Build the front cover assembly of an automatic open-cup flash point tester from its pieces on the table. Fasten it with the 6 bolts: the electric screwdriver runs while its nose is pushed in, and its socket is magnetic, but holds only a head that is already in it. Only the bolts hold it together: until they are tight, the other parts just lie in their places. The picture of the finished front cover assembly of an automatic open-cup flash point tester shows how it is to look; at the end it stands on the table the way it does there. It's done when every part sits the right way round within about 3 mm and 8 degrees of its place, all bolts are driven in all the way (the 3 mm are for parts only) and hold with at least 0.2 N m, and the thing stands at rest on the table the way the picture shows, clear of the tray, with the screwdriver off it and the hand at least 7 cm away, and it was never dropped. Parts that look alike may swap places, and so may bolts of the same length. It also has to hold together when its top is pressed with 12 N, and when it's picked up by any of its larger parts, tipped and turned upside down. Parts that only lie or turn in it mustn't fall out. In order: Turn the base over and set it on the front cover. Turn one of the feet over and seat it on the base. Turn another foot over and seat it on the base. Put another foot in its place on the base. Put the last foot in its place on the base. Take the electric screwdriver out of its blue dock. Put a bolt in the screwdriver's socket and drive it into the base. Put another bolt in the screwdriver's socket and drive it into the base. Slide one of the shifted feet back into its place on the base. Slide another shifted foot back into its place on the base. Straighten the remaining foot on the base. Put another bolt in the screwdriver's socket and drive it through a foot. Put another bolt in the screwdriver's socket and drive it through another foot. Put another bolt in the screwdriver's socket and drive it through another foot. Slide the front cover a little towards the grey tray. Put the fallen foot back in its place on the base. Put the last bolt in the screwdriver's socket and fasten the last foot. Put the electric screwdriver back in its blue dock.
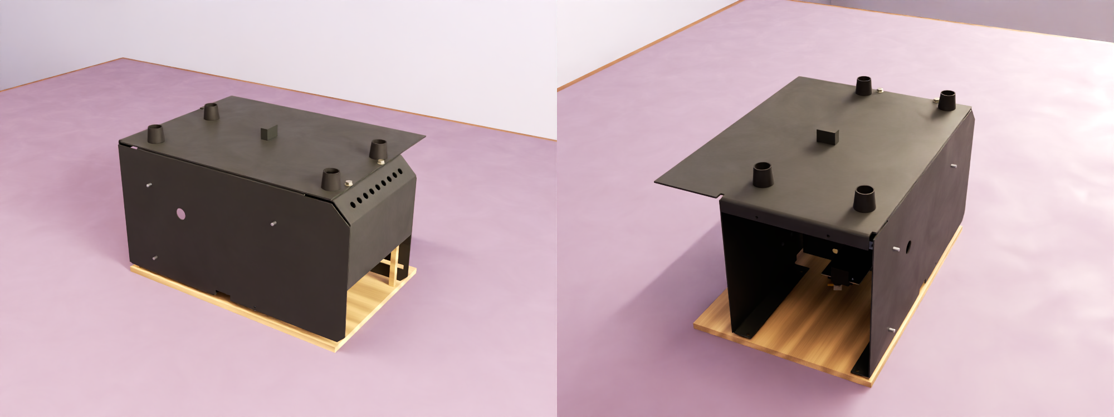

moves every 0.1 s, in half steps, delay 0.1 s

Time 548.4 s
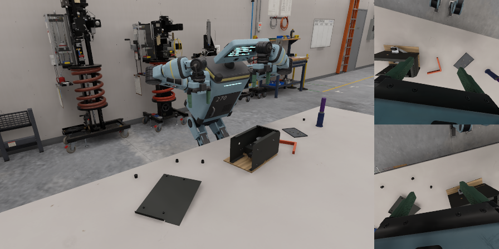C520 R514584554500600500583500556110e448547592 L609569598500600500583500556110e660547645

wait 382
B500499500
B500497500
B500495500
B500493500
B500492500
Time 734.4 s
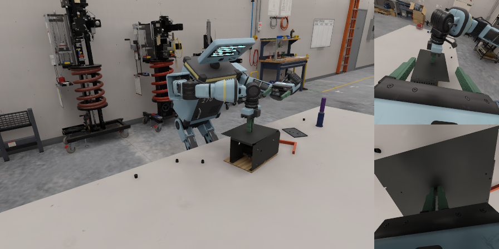C520 R578615530500600500573500569007e503562547 L614576560425527440438500578100e661595662

R503500499
hold
R502498501
R501498503
R499498502
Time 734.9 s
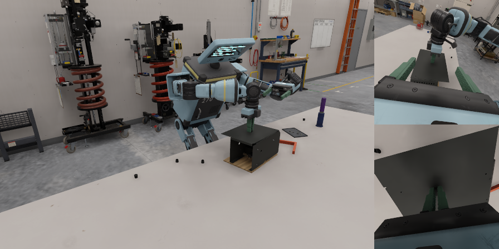C520 R579615530500600500573501568007e504562547 L614576560425527440438500578100e661595662

hold
R497498501
R497500501
R498500499
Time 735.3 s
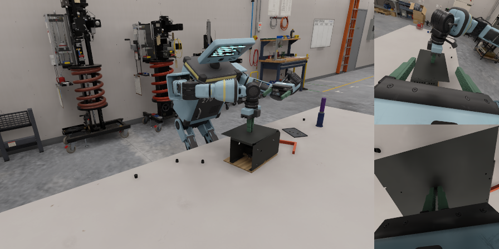C520 R578615530500600500573500569007e503562547 L614576560425527440438500578100e661595662

R498498499
R501498498
hold
R503498499
R502498501
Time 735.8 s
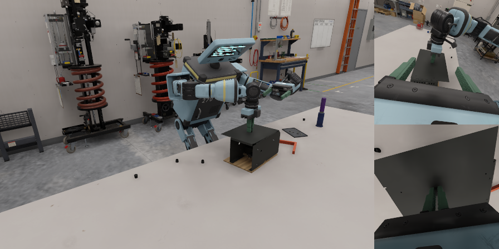C520 R578615530500600500573500569007e503562547 L614576560425527440438500578100e661595662

R502498504
R499500504
hold
R499498502
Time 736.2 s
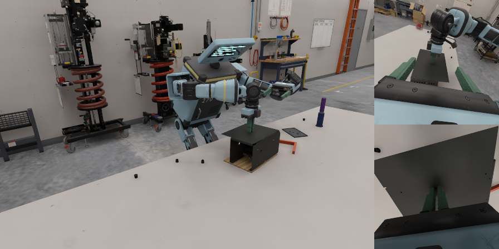C520 R579615530500600499573500569007e503562547 L614576560425527440438500578100e661595662

hold
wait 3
Re505560496
hold
hold
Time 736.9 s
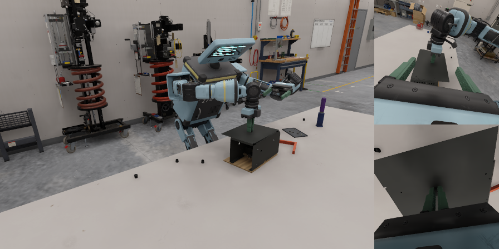C520 R579615530500600500572500569007e504567547 L614576560425527440438500578100e661595662

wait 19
R498498499
hold
hold
R500498500
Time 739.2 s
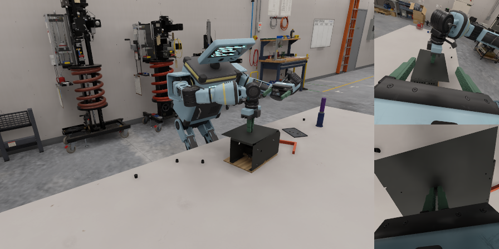C520 R578615530500600500573500569007e504569547 L614576560425527440438500578100e661595662

R502498501
hold
R501500503
hold
R499498504502500501500
R498498503
R497498501
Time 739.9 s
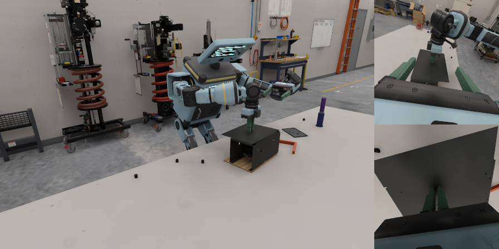C520 R578615530500600500573500569007e504569547 L614576560425527440438500578100e661595662

hold
R498496499
R499498497
hold
R502500497
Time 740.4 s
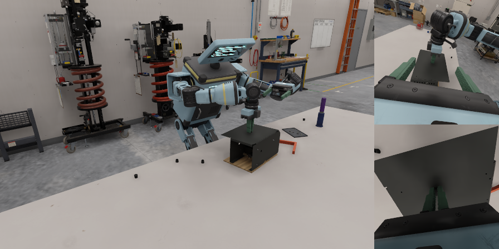C520 R578616530500600501573500569007e504570547 L614576560425527440438500578100e661595662

hold
R503500499
hold
R503498502
R502498504
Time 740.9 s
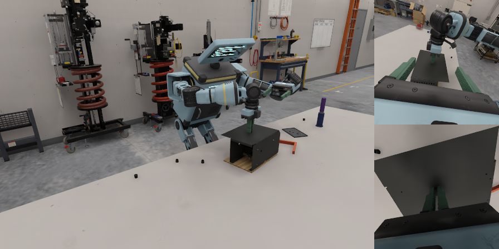C520 R578616530499600501573500568007e504570547 L614576560425527440438500578100e661595662

R499500504
R497500501
R497498501
R498498499
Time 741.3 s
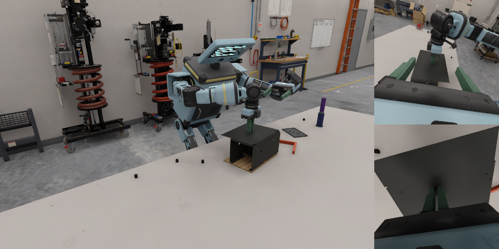C520 R578616531499600501573500569007e504570547 L614576560425527440438500578100e661595662

R499498497
hold
hold
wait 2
Re502524501
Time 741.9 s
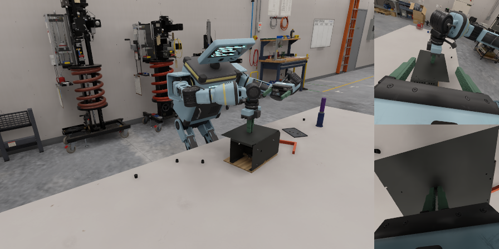C520 R578616530499600501573500569007e504570547 L614576560425527440438500578100e661595662

hold
hold
hold
hold
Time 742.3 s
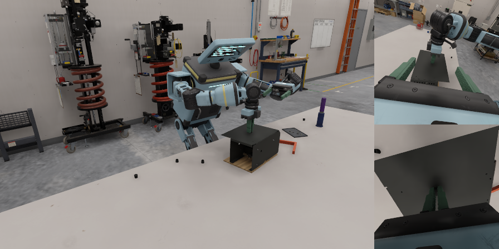C520 R578616530499600501573500569007e504573547 L614576560425527440438500578100e661595662

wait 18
R500502500498500499518
hold
R500502500500500500500
hold
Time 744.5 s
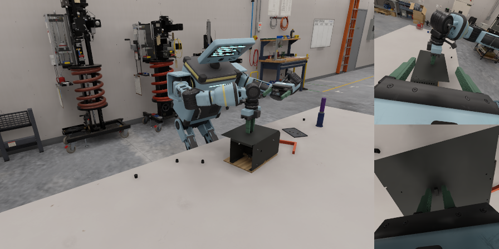C520 R578616530500600500573500569025e504573547 L614576560425527440438500578100e661595662

hold
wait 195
L500500500500500500495
R498492499 L507504505501494498500
R496480499500504500505 L515508513501486498494
